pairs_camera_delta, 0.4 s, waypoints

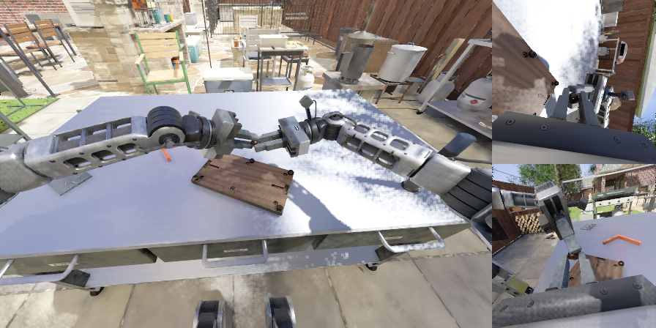R 32 -54 447, -97 23 1, -17 -75 64, 19. L 13 -62 439, 77 3 64, 51 -63 -59, 19. Base. Head -2 45. Camera 449, 0 -71 -71

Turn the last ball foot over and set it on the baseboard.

R: position x=+0 y=+1 z=+0 rotation rx=+0.0 ry=+0.1 rz=-0.1 grip=-5 | L: position x=+0 y=-1 z=-1 rotation rx=+0.0 ry=-0.1 rz=+0.1 grip=-5 | base forward=+0 left=+0 turn_left=+0.0
